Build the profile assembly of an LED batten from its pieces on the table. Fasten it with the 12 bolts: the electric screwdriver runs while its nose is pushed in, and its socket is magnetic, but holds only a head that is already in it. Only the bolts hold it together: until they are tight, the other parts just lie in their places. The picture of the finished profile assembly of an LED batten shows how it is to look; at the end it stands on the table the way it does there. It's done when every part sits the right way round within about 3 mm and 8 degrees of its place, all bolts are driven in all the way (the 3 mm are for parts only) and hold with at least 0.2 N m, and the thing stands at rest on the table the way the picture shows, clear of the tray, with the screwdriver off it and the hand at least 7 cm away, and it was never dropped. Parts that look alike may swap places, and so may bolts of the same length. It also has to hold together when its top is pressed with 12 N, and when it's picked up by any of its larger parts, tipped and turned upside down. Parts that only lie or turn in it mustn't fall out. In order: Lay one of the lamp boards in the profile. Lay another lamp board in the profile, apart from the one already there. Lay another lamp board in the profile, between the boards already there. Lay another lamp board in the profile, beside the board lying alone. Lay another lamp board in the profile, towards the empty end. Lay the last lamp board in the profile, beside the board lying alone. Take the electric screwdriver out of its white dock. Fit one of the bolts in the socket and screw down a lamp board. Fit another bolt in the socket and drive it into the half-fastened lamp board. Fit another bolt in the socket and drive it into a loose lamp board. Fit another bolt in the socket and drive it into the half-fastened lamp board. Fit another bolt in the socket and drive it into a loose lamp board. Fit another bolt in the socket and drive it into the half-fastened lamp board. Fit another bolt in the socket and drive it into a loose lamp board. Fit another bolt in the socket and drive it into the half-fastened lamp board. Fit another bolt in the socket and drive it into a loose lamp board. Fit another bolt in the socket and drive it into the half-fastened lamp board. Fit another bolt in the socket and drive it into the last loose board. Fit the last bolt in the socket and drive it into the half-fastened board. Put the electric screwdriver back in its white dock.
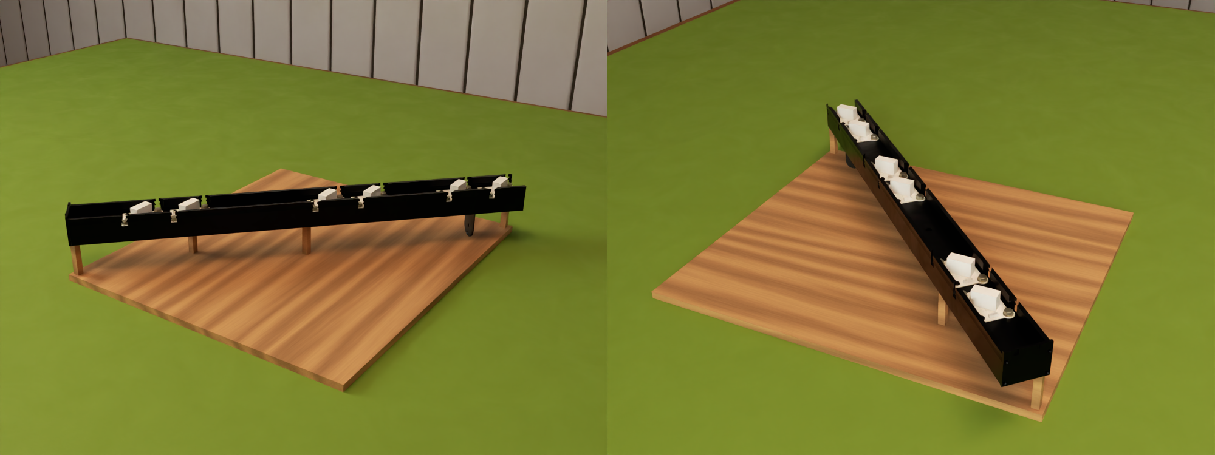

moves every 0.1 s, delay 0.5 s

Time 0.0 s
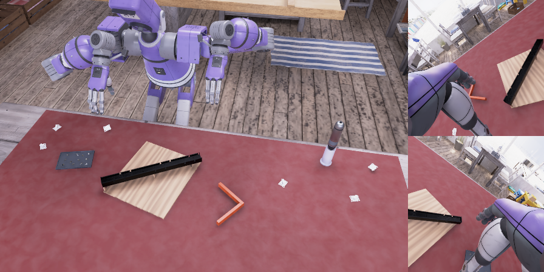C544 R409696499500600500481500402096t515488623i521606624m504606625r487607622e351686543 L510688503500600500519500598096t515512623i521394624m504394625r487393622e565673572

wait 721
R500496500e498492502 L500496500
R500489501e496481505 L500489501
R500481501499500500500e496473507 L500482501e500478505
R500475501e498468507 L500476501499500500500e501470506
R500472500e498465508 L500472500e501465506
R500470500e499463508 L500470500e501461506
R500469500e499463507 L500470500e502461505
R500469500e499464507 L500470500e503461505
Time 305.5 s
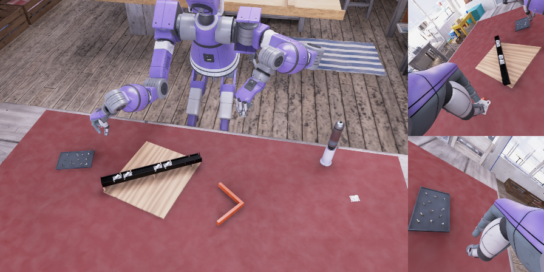C544 R393746508500600500410500543009t515530624i515563625m506544574r490540566e447726560 L537702489500600501572499569000t516462624i516443625m507456564r490458557e610678549

L475518489500472500500
L475519490499472499500
L474523493499472499500
L473524495499472500500
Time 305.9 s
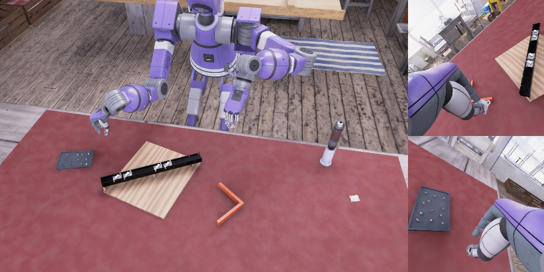C544 R393745508499600500410500543009t515530624i515563625m506544574r490540566e447726560 L525709482500600501537500593000t516462624i516443625m507456564r490458557e601679540

L473524497500472500500
L473525500500472499500e451509490
L474525503499472499500
L474526505499472500500
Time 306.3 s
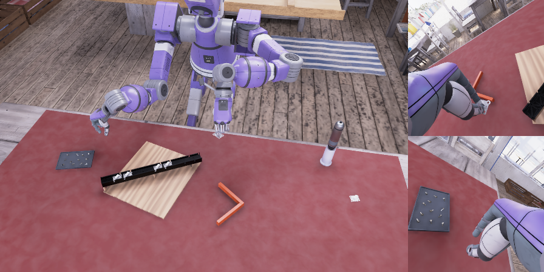C544 R393745508499600500410500543009t515530624i515563625m506544574r490540566e446727559 L514718477500600501495499600000t516462624i516443625m507456564r490458557e585680531

L474527505500472500500e449511501
L473526505500473500500e447502504
L474525504500474499500e446499508
L479520503500478500500
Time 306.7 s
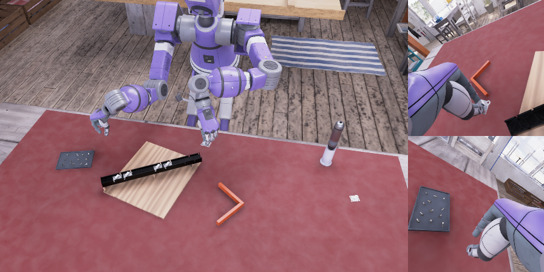C544 R393745508499600500410500543009t515530624i515563625m506544574r490540566e446727559 L502728476500600500454500589000t516462624i516443625m507456564r490458557e565684525

L485513502499484500500
L492508502499491500500
L497504501500496500500
hold
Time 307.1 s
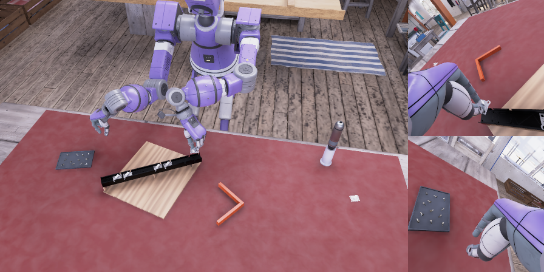C544 R393745508499600500410500543009t515530624i515563625m506544574r490540566e446727560 L491740478500600500421500562000t516462624i516443625m507456564r490458557e542688525

hold
hold
hold
hold
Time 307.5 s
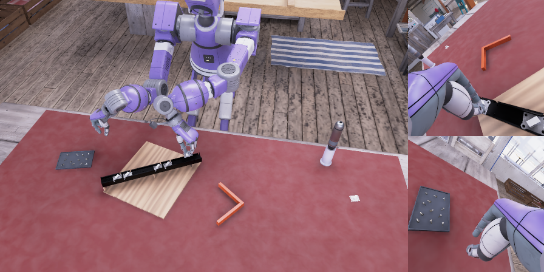C544 R393745508500600500410500543009t515530624i515563625m506544574r490540566e446727560 L485745479500600500410500544000t516462624i516443625m507456564r490458557e526690529

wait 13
L500500500499500500500
L499501500497500499500
L499503500495500498500
L498504500492500497500
L498504499491500497500
L498504499491500497500
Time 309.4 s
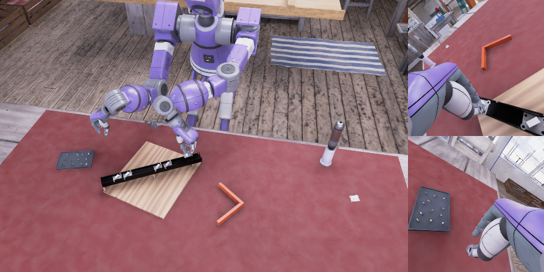C544 R393745508500600500410500543009t515530624i515563625m506544574r490540566e446727560 L485745479500600500410500544000t516462624i516443625m507456564r490458557e526690529

L499504499493500498500
L499505499496500499500
L500505499
L500505500
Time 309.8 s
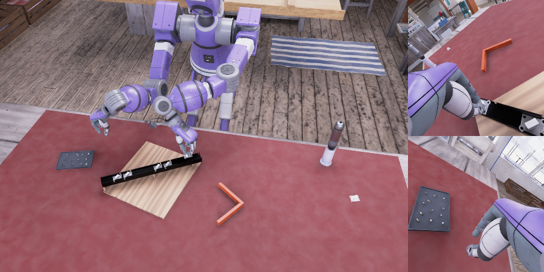C544 R393745508500600500410500543009t515530624i515563625m506544574r490540566e446727560 L485746479503600492410506543000t516462624i516443625m507456564r490458557e526691530

L500504500
L500503500501500500500
L500502500503500501500
L500501500505500502500
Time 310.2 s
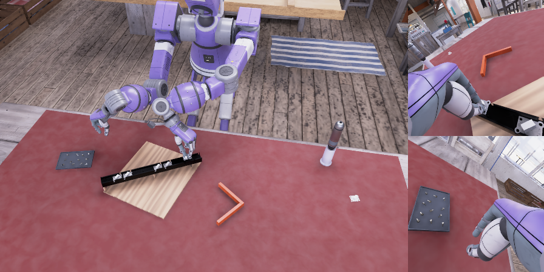C544 R393745508500600500410500543009t515530624i515563625m506544574r490540566e446727560 L484748478506598482410513543000t516462624i516443625m507456564r490458557e525693530

L501501498507500502500
L501501497509500503500
L501501498509500503500
L501501498506500502500
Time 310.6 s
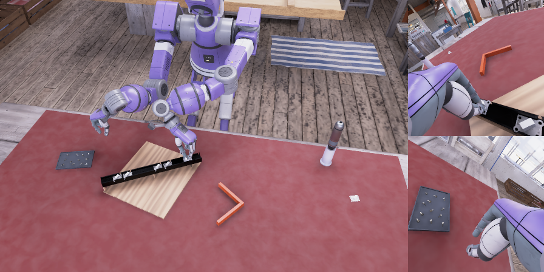C544 R393745508500600500410500543009t515530624i515563625m506544574r490540566e446727560 L484750478506598483410513542000t516462624i516443625m507456564r490458557e524694531

L500501499
hold
hold
hold
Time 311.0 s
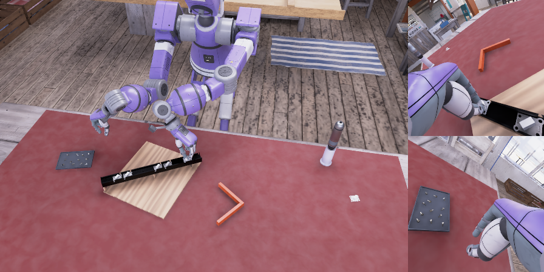C544 R393745508500600500410500543009t515530624i515563625m506544574r490540566e446727560 L484751478503600493410505543000t516462624i516443625m507456564r490458557e524694531

hold
hold
hold
hold
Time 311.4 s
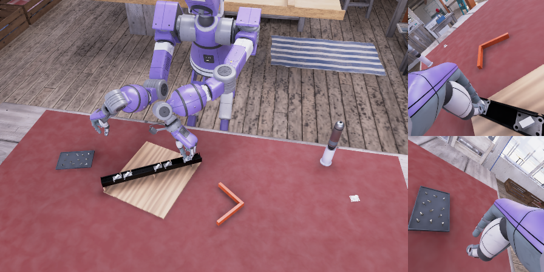C544 R393745508500600500410500543009t515530624i515563625m506544574r490540566e446727560 L484751477501600498410502544000t516462624i516443625m507456564r490458557e523694531

hold
hold
Lt502493498
hold
hold
hold
Lt501493498
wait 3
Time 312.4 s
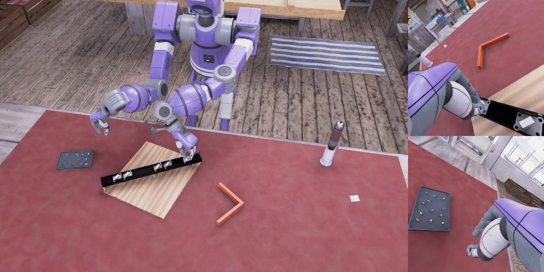C544 R393745508500600500410500543009t515530624i515563625m506544574r490540566e446727560 L484751477501600498410502544000t516462624i516443625m507456564r490458557e523694531

Lt501494498i501504499
Lt500498500i500501500
Lt500501500i500499500
Lt500501500
Lt500502500i500498500
Lt500503500i500497500
Lt500503500i499497500
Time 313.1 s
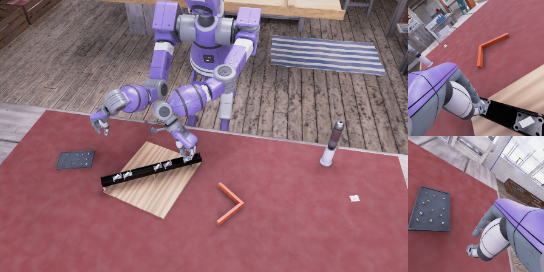C544 R393745508500600500410500543009t515530624i515563625m506544574r490540566e446727560 L484751477501600498410502544000t516462624i516443625m507456564r490458557e523694531

Lt500504500i499497500
Li499497500
L500500500i499496500
L500498500t499507501i500495501m500500502r500501501
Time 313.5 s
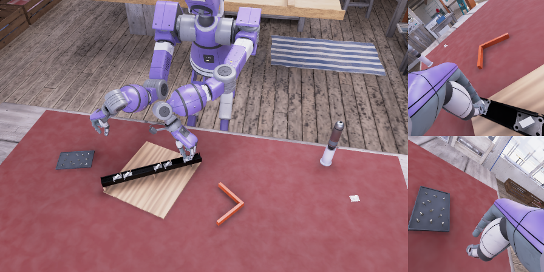C544 R393745508500600500410500543009t515530624i515563625m506544574r490540566e446727560 L484751477501600498410502544000t516463624i516442625m507456564r490458557e523694531

L501494500t498507501i499495501m500501505r500501505e502493498
L501490502i500497501m499500506r500501505
L503487506501500501500t499501500i499500500m499500506r500501506
L505487509502500501500i500501500m500500502r500501504
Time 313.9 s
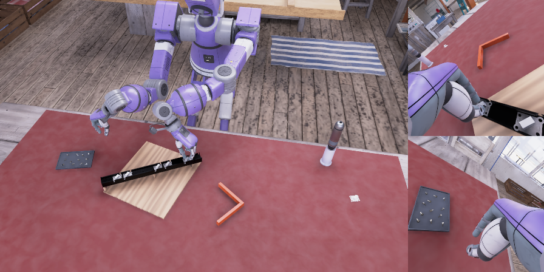C544 R393745508500600500410500543009t515530624i515564625m506544574r490540566e446727560 L484751477501600498410502543001t517465624i516441625m507456564r490458557e523694531

L504492506m500500502
L501497502m500500502r500500502
Lr500500501
Lm500500502
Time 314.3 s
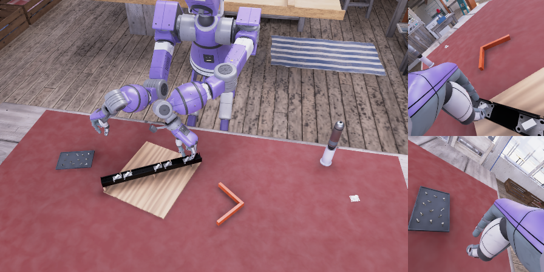C544 R393745508500600500410500543009t515530624i515564625m506544574r490540566e446726560 L485748478501600498410502543010t516471625i515435626m507457569r490459561e524691530

hold
hold
hold
hold
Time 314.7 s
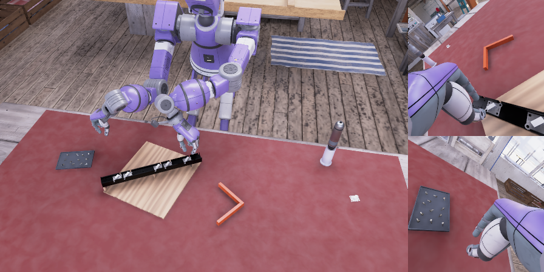C544 R393745508500600500410500543009t515530624i515564625m506544574r490540566e446726560 L486745480500600499410500543010t515471625i515436626m506457572r490460565e528690529

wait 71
B501502500
B504506500
B507511500
L501501499 B509515500
B511519500
B513523500
